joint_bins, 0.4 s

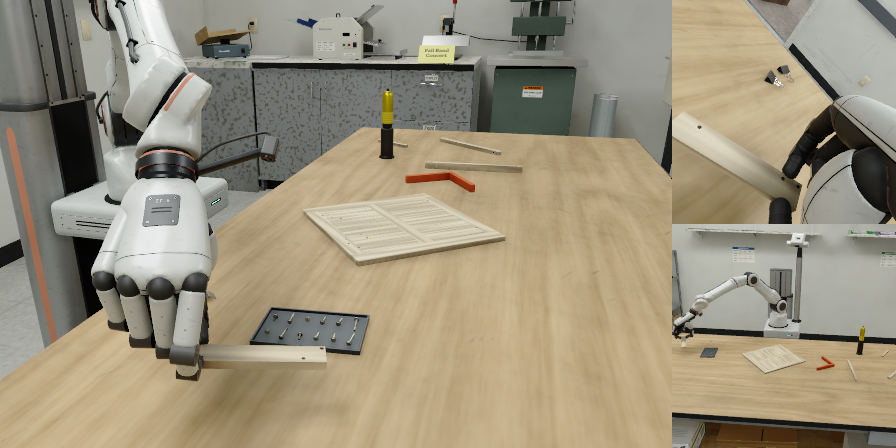R joints 50 42 71 -29 36 21, 561 -627 827, 1 -3 -100, 40 -92 3, 13, tips 24 42 154, 25 89 156, 9 64 89, -14 61 79, -31 59 72. Torso joints 380. Base. Camera 855 -1070 1167, -28 90 -34, 96 29 -1

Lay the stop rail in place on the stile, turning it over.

128 127 129 129 127 127 0 128 128 128 128 128 128 128 128 128 128 128 128 128 128 128 128 116 121 128
